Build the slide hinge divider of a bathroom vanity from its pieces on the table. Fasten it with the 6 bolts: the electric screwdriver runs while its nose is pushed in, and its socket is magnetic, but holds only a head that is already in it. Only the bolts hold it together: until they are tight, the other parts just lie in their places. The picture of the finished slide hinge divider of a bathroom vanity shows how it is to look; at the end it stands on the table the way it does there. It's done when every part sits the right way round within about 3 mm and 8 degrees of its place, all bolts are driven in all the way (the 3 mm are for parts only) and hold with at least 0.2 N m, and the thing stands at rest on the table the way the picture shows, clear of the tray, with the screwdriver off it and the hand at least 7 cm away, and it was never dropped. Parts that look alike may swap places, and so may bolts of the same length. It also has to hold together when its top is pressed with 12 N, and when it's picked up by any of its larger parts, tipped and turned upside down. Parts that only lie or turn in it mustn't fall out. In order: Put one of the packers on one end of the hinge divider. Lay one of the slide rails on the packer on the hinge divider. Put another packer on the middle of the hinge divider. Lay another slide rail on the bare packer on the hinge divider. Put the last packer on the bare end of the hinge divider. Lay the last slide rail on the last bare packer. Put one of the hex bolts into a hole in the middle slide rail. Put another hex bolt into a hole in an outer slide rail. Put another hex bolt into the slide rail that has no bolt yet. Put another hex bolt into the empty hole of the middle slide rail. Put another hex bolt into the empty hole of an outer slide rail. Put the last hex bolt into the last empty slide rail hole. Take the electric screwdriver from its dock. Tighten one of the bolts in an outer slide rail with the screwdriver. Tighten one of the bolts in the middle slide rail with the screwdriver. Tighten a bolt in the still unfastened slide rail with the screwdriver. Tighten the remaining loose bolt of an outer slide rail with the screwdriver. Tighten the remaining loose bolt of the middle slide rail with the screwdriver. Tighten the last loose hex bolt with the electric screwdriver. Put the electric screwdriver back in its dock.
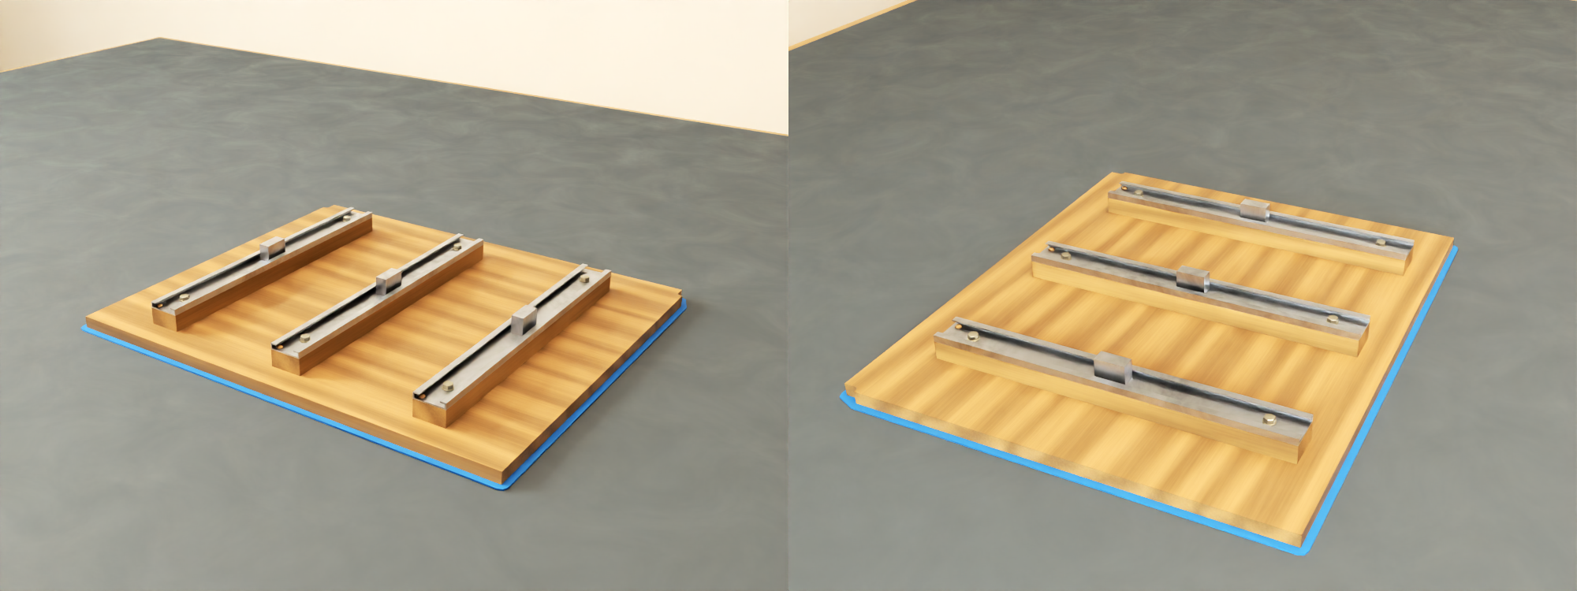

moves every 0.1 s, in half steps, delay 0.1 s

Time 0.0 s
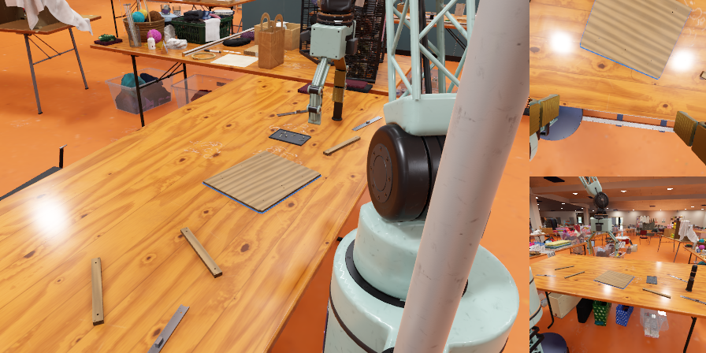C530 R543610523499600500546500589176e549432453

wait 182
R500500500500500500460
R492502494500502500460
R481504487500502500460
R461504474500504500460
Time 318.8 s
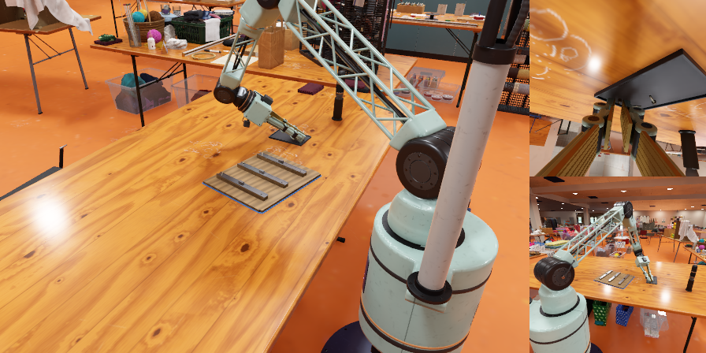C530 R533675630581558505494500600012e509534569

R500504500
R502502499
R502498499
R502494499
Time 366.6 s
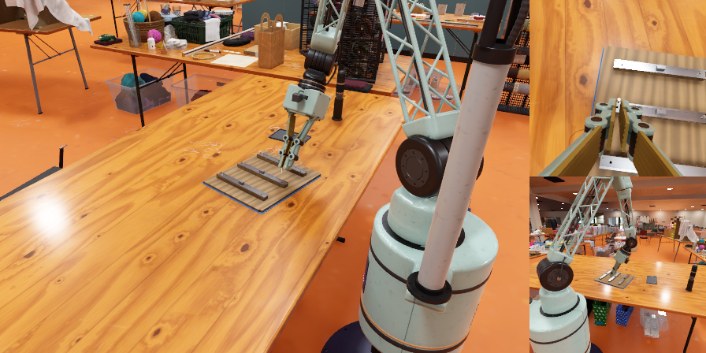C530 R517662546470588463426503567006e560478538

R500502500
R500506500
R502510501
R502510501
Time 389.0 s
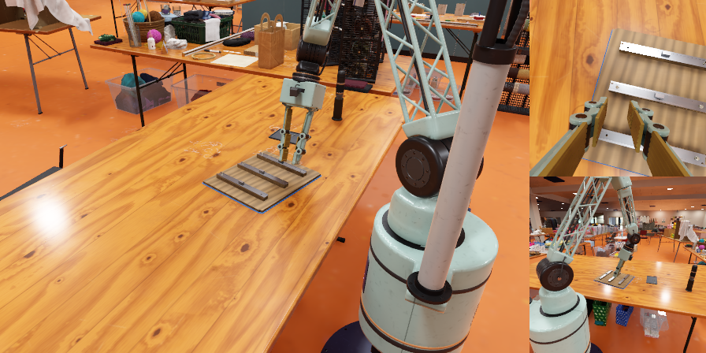C530 R521660556486593466418508556036e559477536

R517496562521472460500
R515496562525474459500
R515498562529474458500
R515498556531474459500
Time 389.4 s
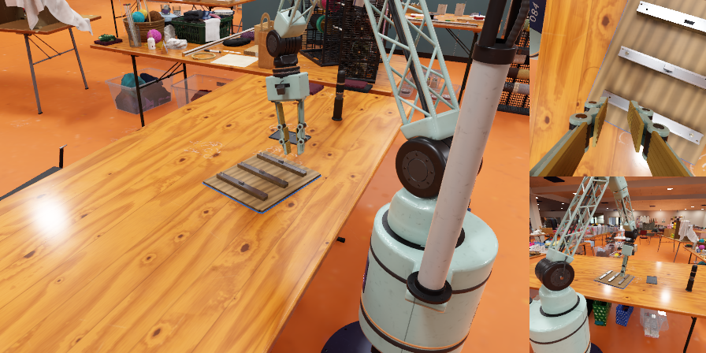C530 R524659570516597480412524542036e549478532

R513502555534474460500
R513506555536474462500
R511506557539472463500
R512502561540472467500
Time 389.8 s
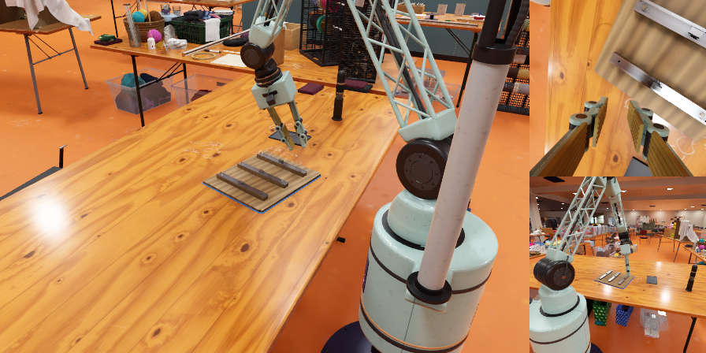C530 R527659582543590506414539533036e535482529

R512502561540472473500
R515502562540470475500
R515504562540468481500
R512504561538468486500
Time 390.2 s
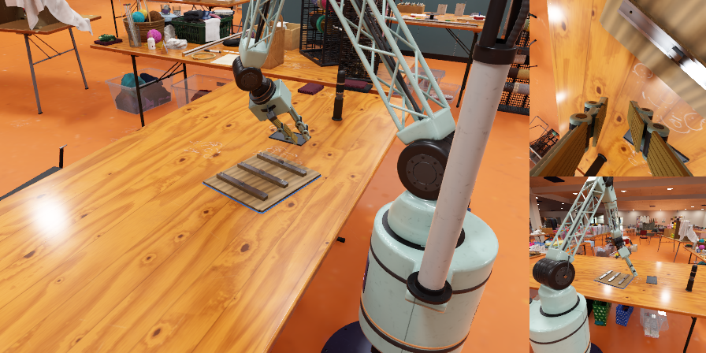C530 R530659595553575538416546527036e523488528

R514504560536470493500
R510506562532472501500
R514504559530472508500
R514506559526474515500
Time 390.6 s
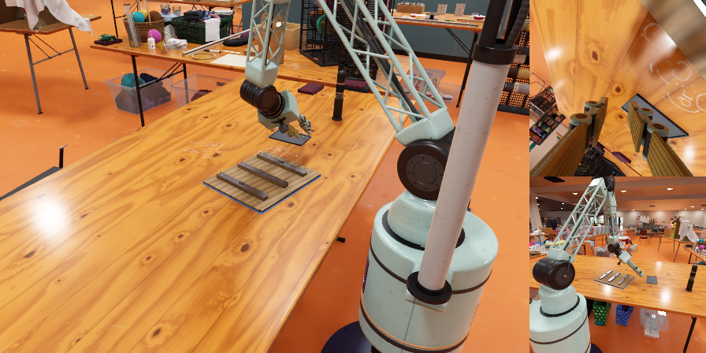C530 R533660608545562564412543520036e517494532

R516510558521478521500
R516514558516480526500
R513522557514482533500
R513526557511486536500
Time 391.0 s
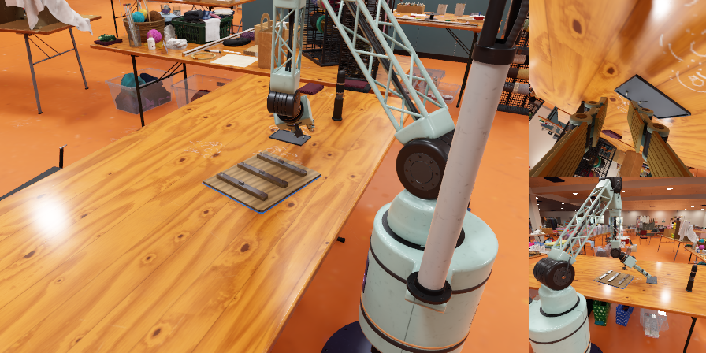C530 R536662621525558577404525512036e524497543

R509534551507488536500
R507536542503490530500
R504532528501494518500
R505524515
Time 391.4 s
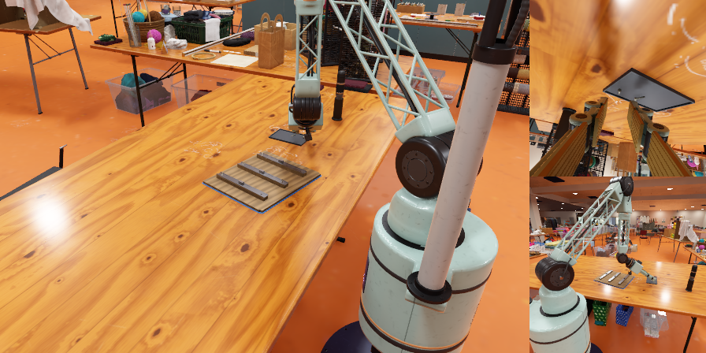C530 R538670632506559581400501506036e535504560

R502514506
hold
hold
hold
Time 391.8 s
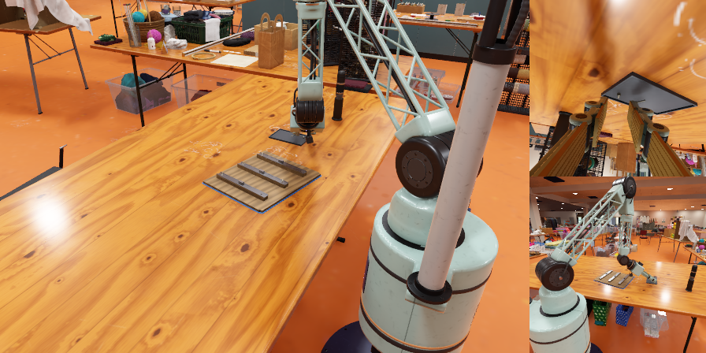C530 R538672633505559581400501506036e535506562

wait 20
R501502502500498500476
R502504506
R503506510500498500500
R502508508
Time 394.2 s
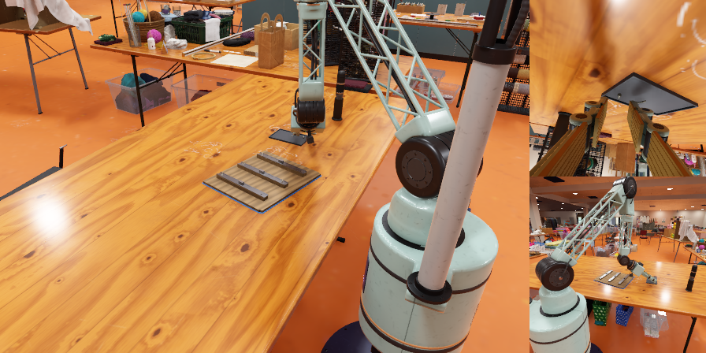C530 R539672633504559581400501505024e536506564

R502508506500498500500
R499508504
R498508501
hold
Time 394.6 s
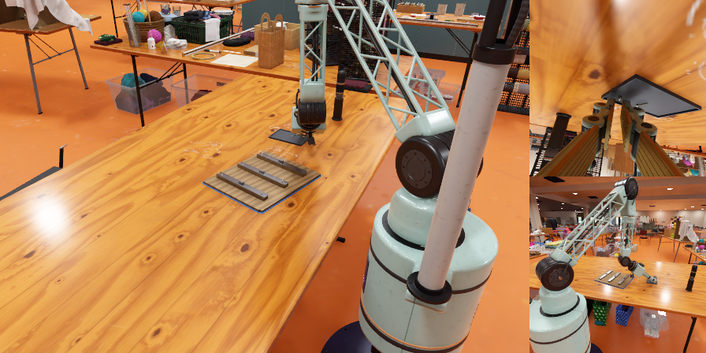C530 R539674635504559581400501504012e536508566

R500502500
R500502500
R500504500
hold
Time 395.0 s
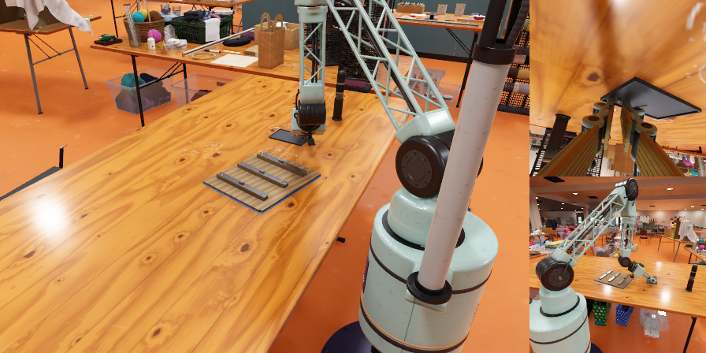C530 R539675634503559581400501504012e536509566

R500504500
R500504500
R500506500
R500508500498500501500
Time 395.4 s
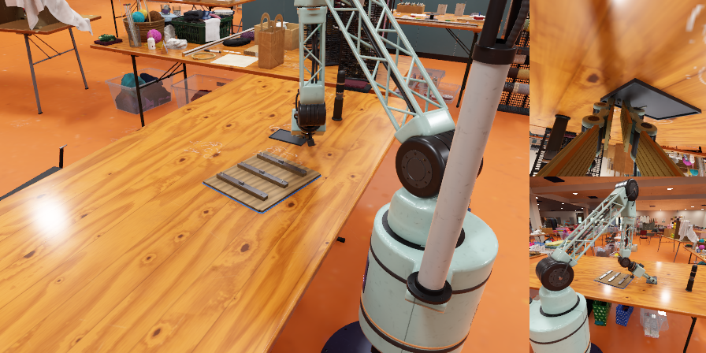C530 R539675634503558581400501504012e536509566

R500500500500500500500
hold
hold
hold
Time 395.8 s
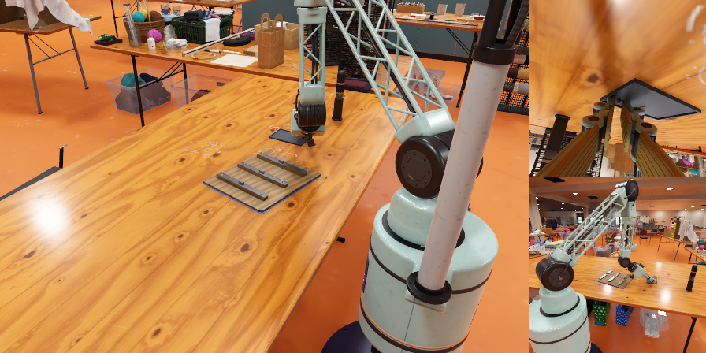C530 R539675634503558581400500504012e536509566

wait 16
R500500500498500501494
R500502500498500501494
R500504500500500500494
R500502500500500500493
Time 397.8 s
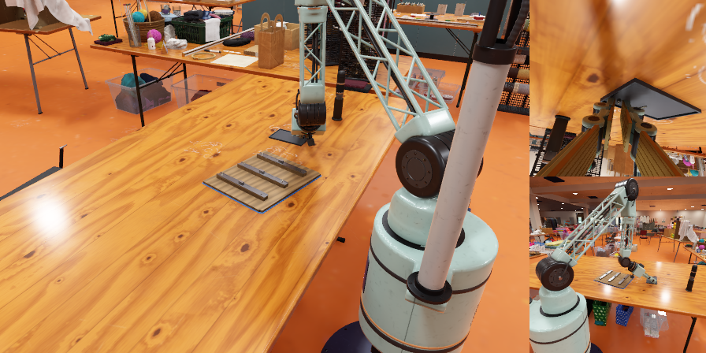C530 R539675634503559581400500504007e536509566

R499500498
R500502500
hold
R501498502
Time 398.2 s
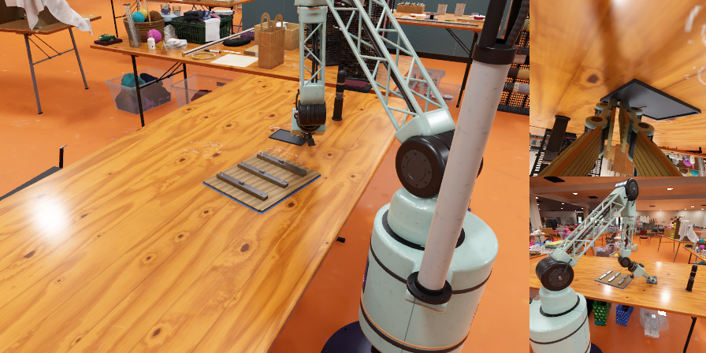C530 R539675634503559581400500504006e536509566

R501494502
R501488502
R500486500
R500488500
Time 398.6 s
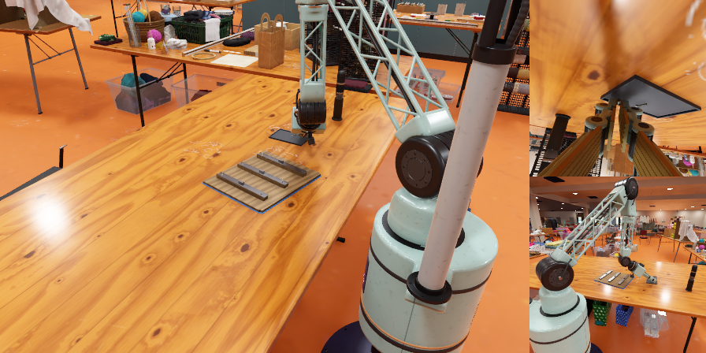C530 R539674635503559581400500504006e537508565

R500492500
R501496502
hold
R500500500
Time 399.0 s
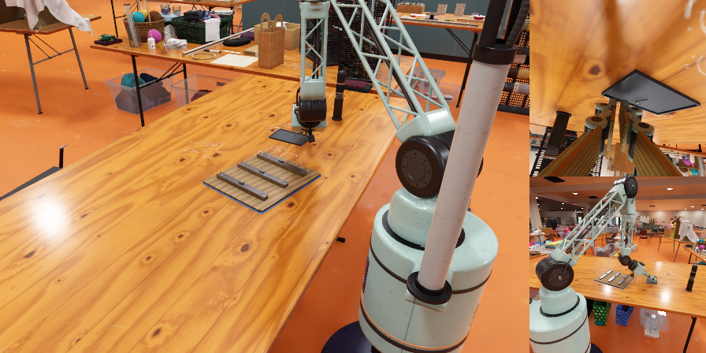C530 R539672635503559581400500504006e538506564

hold
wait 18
R499490496501500496500
R498470488501502489500
R498456473500506479500
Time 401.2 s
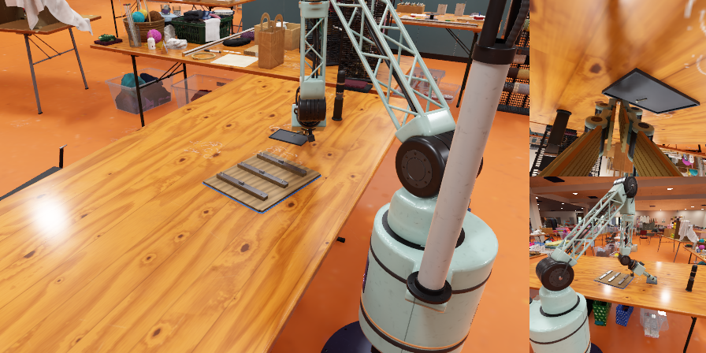C530 R538669634505558581400504504006e537503561

R500460458496512468500
R499468450494516460500
R497474449490518461500
R495478449487522464500
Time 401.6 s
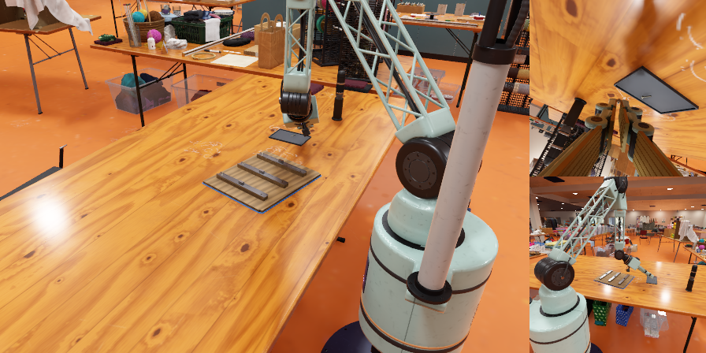C530 R538662625522558578404525509006e530498550

R494484447485524471500
R492488448481526479500
R492490448476526484500
R494494445472528492500
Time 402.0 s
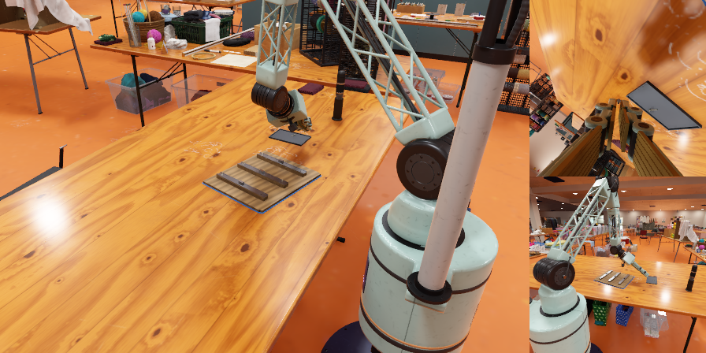C530 R537659613547561564413546520006e520494536

R495494443468530499500
R496494445466532506500
R494494445462532514500
R492496448462530518500
